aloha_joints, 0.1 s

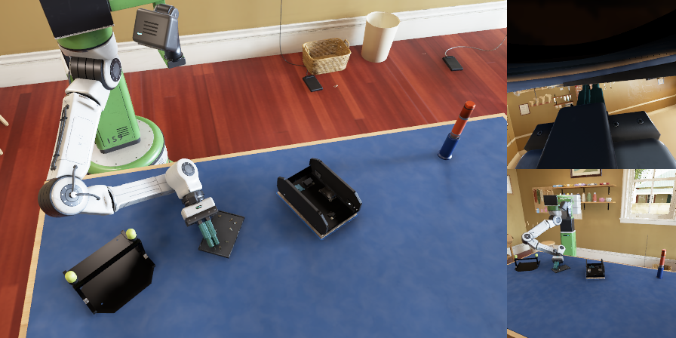R joints 36 72 -141 125 -17 -91 -61, 775 139 781, 88 5 -47, -6 100 0, 5. Torso joints 346. Base. Camera 1387 -28 1819, -59 29 -75, 44 90 0
[0.629, 1.254, -2.457, 2.174, -0.294, -1.584, -1.060, 0.05, 0.346, 0.000, 0.000, 0.000]

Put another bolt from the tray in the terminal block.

[0.630, 1.263, -2.444, 2.193, -0.278, -1.589, -1.070, 0.00, 0.346, 0.000, 0.000, 0.000]
